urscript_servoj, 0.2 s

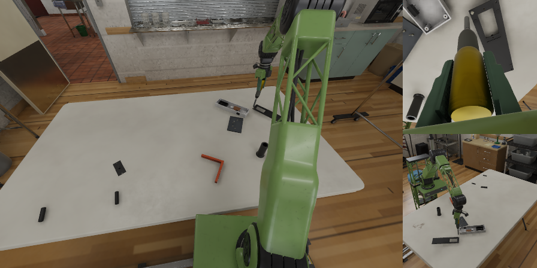R joints 9 44 82 -7 59 -48, 938 -168 193, -10 -9 -99, 68 -74 0, 34. Torso joints 587. Base. Head 2 48. Camera 19 197 747, 67 2 -74, 3 -100 0
servoj([0.1595, 0.7743, 1.4299, -0.1281, 1.0304, -0.8378])
rq_move(170)
set_torso([0.587])
set_base([0.000, 0.000, 0.0000])
set_head([0.0336, 0.8361])

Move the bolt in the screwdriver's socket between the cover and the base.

servoj([0.1594, 0.7736, 1.4293, -0.1280, 1.0315, -0.8377])
rq_move(255)
